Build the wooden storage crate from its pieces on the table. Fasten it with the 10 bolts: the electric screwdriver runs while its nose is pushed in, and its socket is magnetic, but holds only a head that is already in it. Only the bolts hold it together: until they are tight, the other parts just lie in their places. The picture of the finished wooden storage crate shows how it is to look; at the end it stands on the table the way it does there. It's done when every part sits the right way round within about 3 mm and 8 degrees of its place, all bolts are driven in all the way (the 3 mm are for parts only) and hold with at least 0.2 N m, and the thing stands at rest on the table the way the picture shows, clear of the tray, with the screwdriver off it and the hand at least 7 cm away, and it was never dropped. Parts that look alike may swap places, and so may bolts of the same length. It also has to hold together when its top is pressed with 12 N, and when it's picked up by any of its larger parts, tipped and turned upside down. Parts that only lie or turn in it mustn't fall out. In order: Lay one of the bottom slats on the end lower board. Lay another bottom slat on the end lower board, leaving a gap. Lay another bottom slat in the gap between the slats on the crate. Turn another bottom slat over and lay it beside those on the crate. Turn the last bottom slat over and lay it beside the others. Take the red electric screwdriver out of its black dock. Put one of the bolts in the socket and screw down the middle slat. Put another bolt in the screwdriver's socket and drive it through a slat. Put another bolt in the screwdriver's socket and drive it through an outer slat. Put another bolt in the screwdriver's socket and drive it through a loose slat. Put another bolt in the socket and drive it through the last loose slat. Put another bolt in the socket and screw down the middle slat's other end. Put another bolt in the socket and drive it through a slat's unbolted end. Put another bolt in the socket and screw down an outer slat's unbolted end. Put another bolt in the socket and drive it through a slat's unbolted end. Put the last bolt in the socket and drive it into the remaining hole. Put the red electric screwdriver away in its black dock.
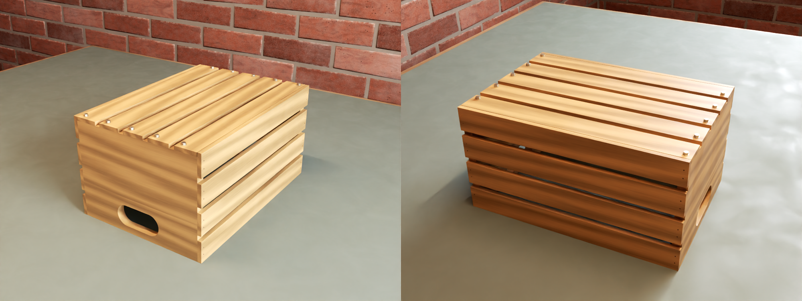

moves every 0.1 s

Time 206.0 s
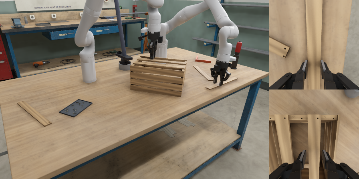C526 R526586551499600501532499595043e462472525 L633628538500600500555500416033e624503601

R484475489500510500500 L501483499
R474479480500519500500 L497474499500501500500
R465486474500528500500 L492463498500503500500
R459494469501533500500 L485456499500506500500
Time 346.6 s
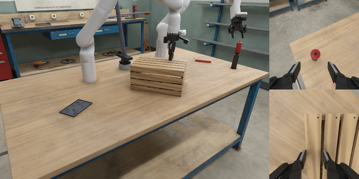C526 R556590552500600499468499405043e484479553 L699574629506585448401500489071e621480664

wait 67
R500498500
R500490499
R497481497500502500500
R489473491500508500500
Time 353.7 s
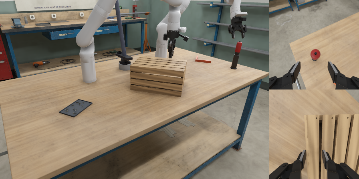C526 R555584551500600499466499406043e482478553 L699574629506585448401500489071e621480664

R478474484500515500500
R467481477500524500500
R459490474500530501500
R456496470500531501500
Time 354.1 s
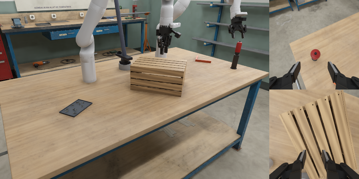C526 R540577541500600499434499425043e470470552 L699574629506585448401500489071e621480664

R457498470500529500540
R457501470500528500540
R457502470500528500540
R457504469500527500540
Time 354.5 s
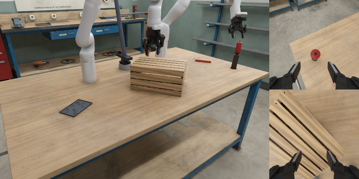C526 R524578530500600499411499454066e457464552 L699574629506585448401500489071e621480664

R457505470500526500520
R457507470500525501500
R458507470500525501500
R457507469500526500500
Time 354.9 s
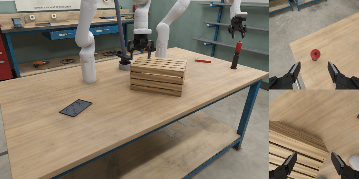C526 R503581516499600500400499496086e447461551 L699574629506585448401500489071e621480664

R457506469500526500500
R456508468500525500500
R457510469500525500500
R457512469500525501500
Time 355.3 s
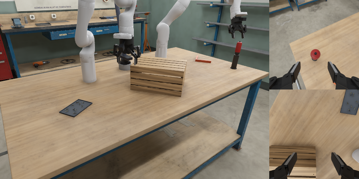C526 R485585502500600501406499534086e441460550 L699574629506585448401500489071e621480664

R458512470500525501500
R458513470499526500500
R458514471499526500500
R457516471500526501500
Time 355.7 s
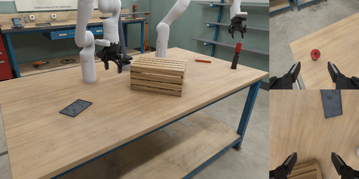C526 R466591490499600501426499567086e441460545 L699574629506585448401500489071e621480664

R459517471500527500500
R459518471500527500500e513508478
R461518472500527500500
R464519473499527501500
